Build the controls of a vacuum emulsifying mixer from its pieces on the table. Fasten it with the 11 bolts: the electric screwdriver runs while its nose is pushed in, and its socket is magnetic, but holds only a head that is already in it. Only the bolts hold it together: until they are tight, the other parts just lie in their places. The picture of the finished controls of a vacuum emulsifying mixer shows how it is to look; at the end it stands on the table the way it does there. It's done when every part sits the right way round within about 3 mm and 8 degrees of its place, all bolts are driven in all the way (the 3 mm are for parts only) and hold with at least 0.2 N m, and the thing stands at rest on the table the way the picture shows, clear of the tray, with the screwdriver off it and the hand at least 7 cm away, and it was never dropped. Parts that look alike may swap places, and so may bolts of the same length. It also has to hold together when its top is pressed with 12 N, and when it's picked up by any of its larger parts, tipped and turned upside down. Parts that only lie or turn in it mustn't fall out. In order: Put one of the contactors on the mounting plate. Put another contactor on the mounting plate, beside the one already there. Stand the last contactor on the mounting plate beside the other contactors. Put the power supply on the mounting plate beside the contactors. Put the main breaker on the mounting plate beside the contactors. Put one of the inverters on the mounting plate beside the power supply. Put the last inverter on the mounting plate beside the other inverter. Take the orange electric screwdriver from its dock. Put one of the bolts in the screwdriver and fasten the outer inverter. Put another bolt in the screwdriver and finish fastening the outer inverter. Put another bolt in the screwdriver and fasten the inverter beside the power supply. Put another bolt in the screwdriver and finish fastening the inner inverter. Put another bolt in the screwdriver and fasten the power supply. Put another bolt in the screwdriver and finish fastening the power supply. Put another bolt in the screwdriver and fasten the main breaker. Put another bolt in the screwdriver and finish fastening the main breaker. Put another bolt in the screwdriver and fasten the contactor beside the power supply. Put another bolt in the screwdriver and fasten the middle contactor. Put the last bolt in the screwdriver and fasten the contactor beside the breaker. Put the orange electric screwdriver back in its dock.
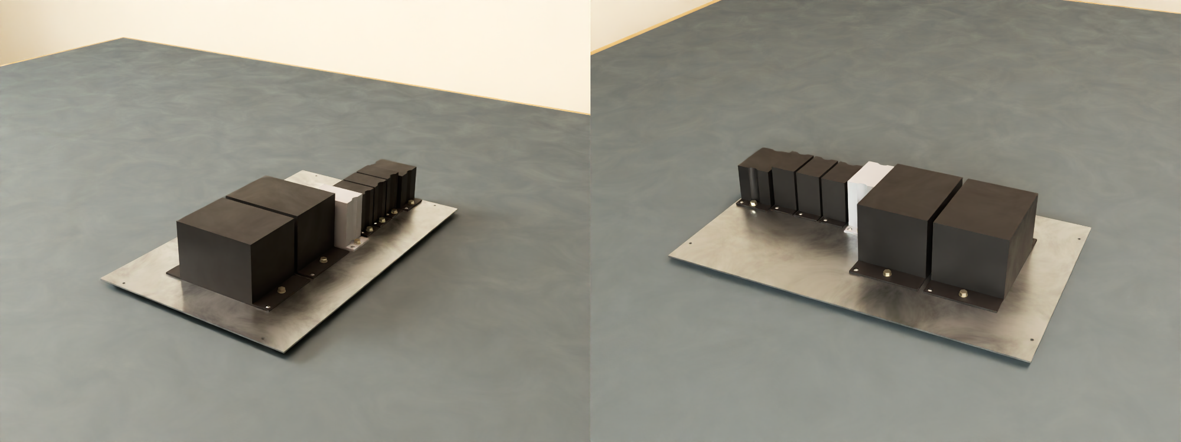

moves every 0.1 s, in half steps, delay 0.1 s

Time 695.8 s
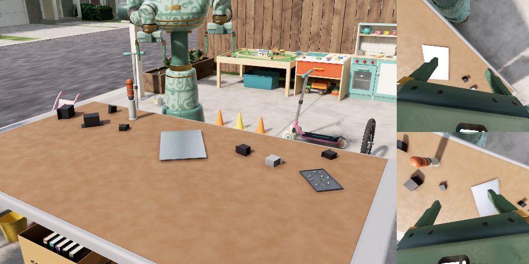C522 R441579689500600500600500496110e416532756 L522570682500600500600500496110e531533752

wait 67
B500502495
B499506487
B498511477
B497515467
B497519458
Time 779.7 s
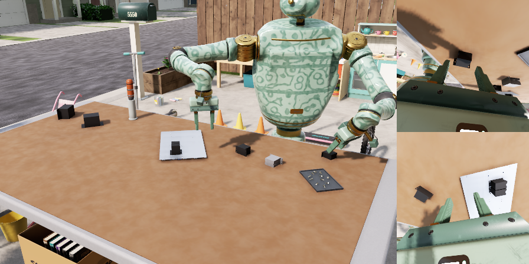C522 R502633598500600500400500492050e474571664 L630653585470583546416500445060e690616617

L488538521491500496500
L490528515
L496516509
hold
L499500502
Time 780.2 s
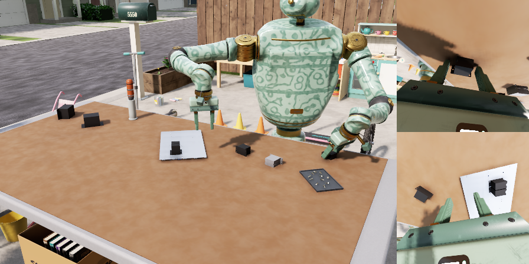C522 R502633598500600500400500492050e474571664 L628661589472586542416499445060e689621622

L499500502500500500460
L499500502500500500460
L500498500500500500460
L500498500500500500490
L500498500500500500490
L500500500500500500490
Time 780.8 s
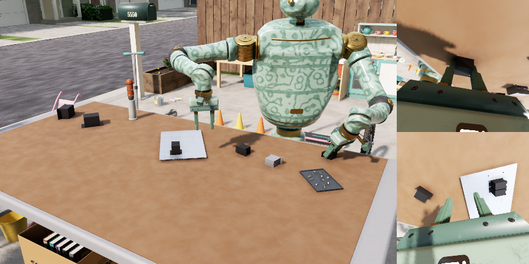C522 R502633598500600500400500492050e474571664 L627661589472586542416499445034e688621622

hold
hold
hold
L501498503
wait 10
L500494500
L501484498
L501470498
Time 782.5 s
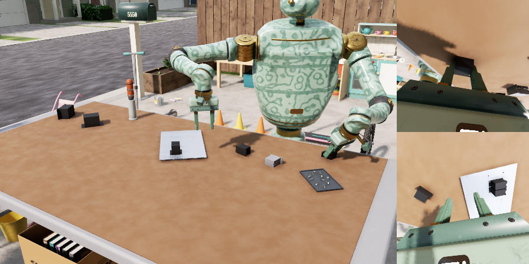C522 R502633598500600500400500492050e474571664 L627660589472586542416499445034e689621622

L501454498501498498500
L503450499502490496500
L501460498505478494500
L500476500511462492500
L500488500514446489500e519500507
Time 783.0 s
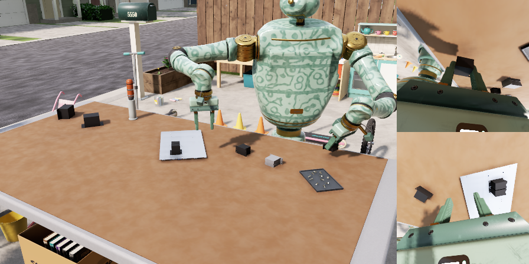C522 R502633598500600500400500492050e474571664 L628651589471587541421502439034e693616618

L500496500518436486500
L500500500520430485500
L498500499523428484500
L500498500527428486500
L500498500527430489500e524504516
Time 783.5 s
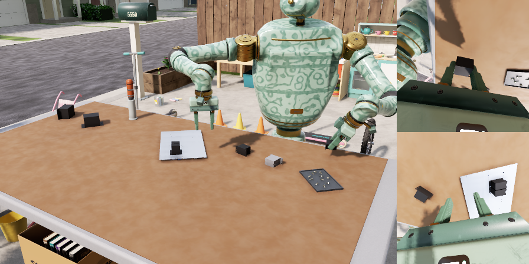C522 R502633598500600500400500492050e474571664 L627649588460585535468523408034e699615620

L500498500529430490500
L499498502532430489500
L500498500534430489500
L500498500535430492500e522504519
L499498502537432493500
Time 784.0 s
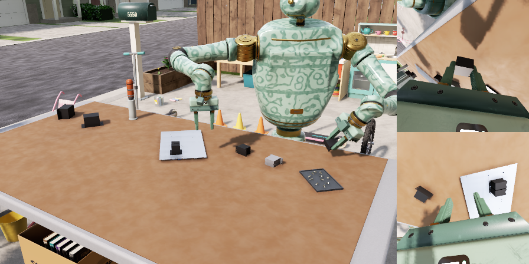C522 R502633598500600500400500492050e474571664 L627649588448581528530548418034e705615624

L499498502537434496500
L500498500541434497500
L500496500543436498500
L500496500546436497500
L499498502546438497500e516504518
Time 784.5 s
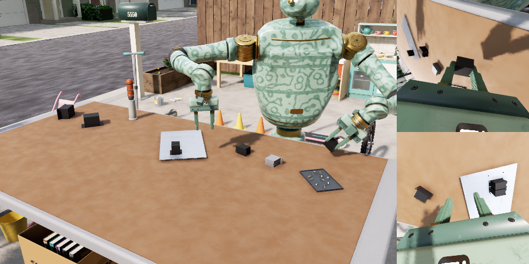C522 R502633598500600500400500492050e474571664 L627649588437574521568567470034e711616629

L500498500547440500500
L500496500548440501500
L500496500552440502500
L502496501552442502500
L500498500553446505500
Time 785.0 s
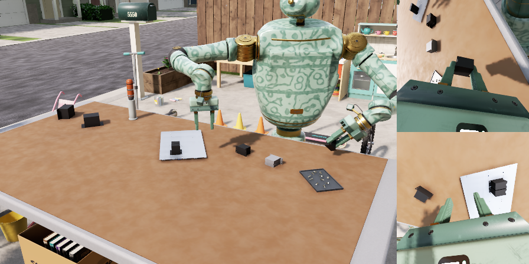C522 R502633598500600500400500492050e474571664 L627648588427567515566564539034e716616633

L500498500555446506500
L500496500557448507500
L500496500558450508500
L500496500558452508500e510502516
L502500501552458507500
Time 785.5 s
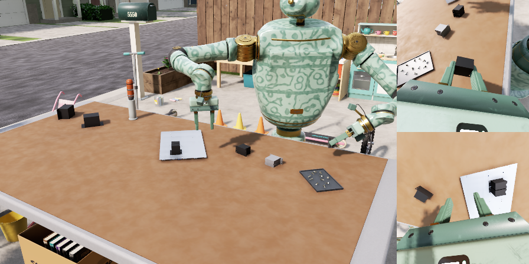C522 R502633598500600500400500492050e474571664 L627648588418557509532532589034e720615637

L502506501541468506500
L502520501529478505500
L499538502516486503500
L499546502508494502500
L499538502
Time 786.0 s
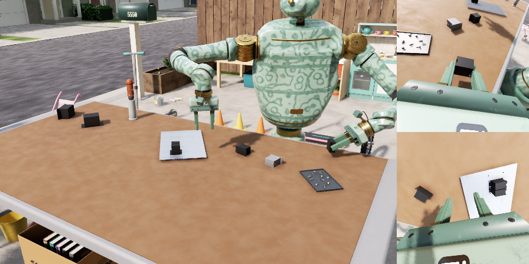C522 R502633598500600500400500492050e474571664 L627652588414550504505501600034e721617641

L499524502
hold
L502502501
hold
hold
hold
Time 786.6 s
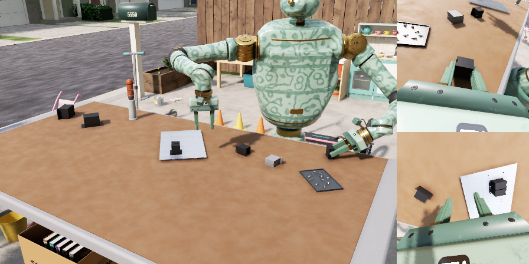C522 R502633598500600500400500492050e474571664 L627658588414550504505499600034e719619642

hold
L500500500
L500502500
L500504500
L502504501
L502506501
L500506500
L500498500
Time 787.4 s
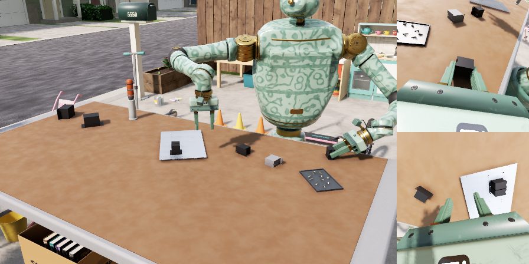C522 R502633598500600500400500492050e474571664 L627659588414550504505499600034e718619642

hold
hold
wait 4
L499500502
hold
L499500502500500500515
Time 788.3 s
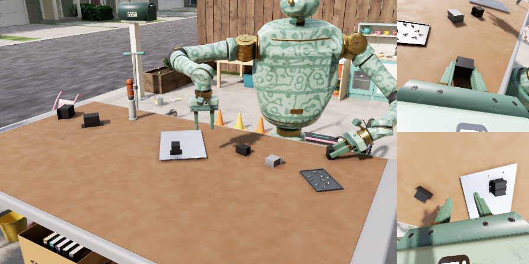C522 R502633598500600500400500492050e474571664 L627659588414550504505500600034e718619642

hold
hold
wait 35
L506496501
L513490500
L528482498
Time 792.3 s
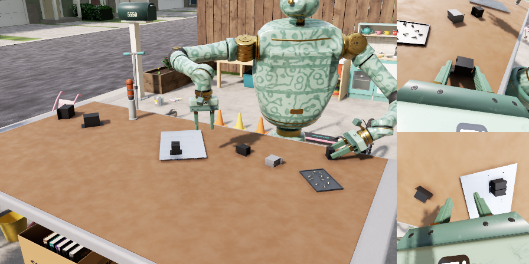C522 R502633598500600500400500492050e474571664 L628658588414550504505499600049e719619642

L541472497
L540460499
L529450498500500500505
L514444498496502498500
L504444500493504497500
